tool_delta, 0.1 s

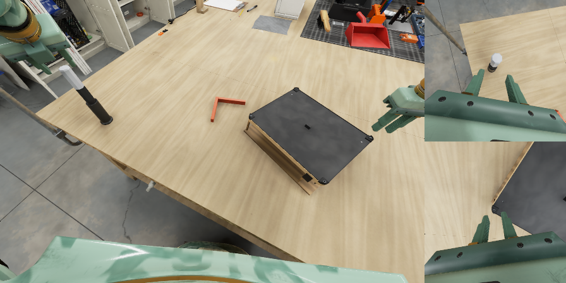R 500 377 296, 0 100 0, -99 0 16, 27. L -401 248 400, -30 86 41, 81 1 59, 47. Base. Camera 1278, 0 84 55, 100 0 0

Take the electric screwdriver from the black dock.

R500500500 L501502519505499490500
